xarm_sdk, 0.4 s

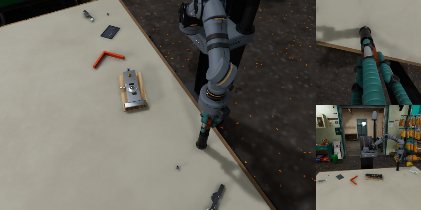R 351 494 173, 0 -1 -100, 86 -50 1, 36. Base. Camera 743 882 1025, -25 -53 -81, -90 45 -2
arm.set_servo_cartesian([350.7, 494.5, 172.7, 179.7, 0.3, 59.8])
arm.set_gripper_position(236)
base.move(0.0, 0.0, 0.0)

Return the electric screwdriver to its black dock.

arm.set_servo_cartesian([350.8, 494.9, 170.2, 180.0, 0.2, 59.9])
arm.set_gripper_position(160)
base.move(0.0, 0.2, 0.0)
